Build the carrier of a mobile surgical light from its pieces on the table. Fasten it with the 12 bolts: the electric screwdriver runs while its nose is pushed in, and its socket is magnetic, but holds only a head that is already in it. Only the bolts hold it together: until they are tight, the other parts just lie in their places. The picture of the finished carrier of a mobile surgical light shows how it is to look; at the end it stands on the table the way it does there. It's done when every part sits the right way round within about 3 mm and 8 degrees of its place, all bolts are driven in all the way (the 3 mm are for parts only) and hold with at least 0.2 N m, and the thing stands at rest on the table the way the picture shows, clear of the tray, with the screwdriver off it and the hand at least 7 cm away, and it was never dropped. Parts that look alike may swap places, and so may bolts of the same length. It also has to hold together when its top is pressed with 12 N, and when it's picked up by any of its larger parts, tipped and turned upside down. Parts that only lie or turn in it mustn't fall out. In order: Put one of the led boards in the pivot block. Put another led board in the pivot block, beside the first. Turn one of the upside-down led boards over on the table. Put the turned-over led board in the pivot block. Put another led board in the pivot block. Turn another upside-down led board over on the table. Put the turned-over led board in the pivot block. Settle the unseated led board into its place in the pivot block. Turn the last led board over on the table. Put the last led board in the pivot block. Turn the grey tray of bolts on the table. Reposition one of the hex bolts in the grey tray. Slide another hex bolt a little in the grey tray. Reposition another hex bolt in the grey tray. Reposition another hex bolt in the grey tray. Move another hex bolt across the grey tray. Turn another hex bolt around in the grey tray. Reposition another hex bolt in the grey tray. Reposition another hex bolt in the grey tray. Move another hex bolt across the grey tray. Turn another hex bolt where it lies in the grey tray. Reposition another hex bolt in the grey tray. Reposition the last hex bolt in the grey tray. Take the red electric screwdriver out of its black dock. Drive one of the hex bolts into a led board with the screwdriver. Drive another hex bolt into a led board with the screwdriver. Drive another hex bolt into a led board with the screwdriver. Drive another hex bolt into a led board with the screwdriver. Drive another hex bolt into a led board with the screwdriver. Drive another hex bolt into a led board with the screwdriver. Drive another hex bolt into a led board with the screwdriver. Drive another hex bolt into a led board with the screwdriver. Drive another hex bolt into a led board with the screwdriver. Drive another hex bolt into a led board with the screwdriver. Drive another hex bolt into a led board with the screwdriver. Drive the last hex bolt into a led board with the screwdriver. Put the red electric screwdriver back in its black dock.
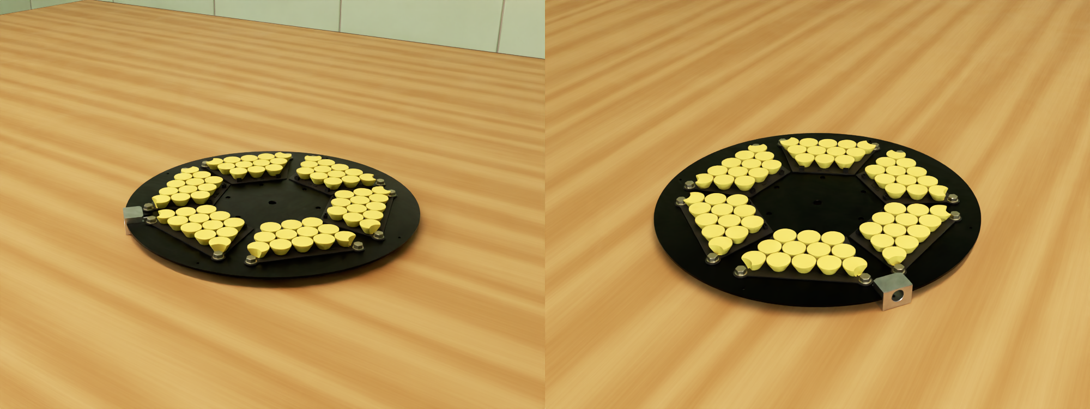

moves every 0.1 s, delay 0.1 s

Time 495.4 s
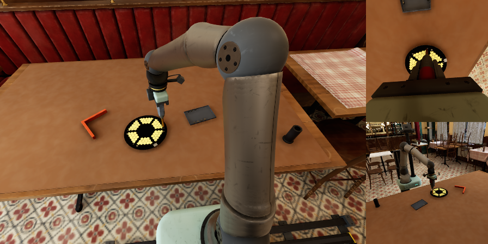C551 R475632377495600499535500406030e525533313

R500505499
R501503500
hold
hold
hold
hold
